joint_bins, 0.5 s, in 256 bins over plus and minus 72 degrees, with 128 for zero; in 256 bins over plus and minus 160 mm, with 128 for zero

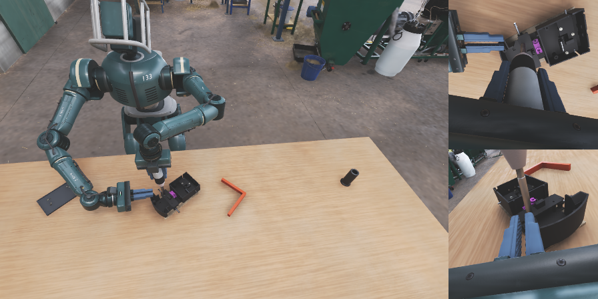R joints 68 21 -86 58 -22 59 -99, 533 45 65, -15 97 -20, 99 16 0, 7. L joints 97 22 -84 75 -85 100 -127, 532 99 183, 0 0 -100, 1 100 0, 37. Torso joints 283. Base. Camera 1007 230 863, -64 15 -75, 16 99 6

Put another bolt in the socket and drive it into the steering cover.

128 128 128 128 128 128 128 20 130 128 129 127 129 130 128 0 128 128 128 128
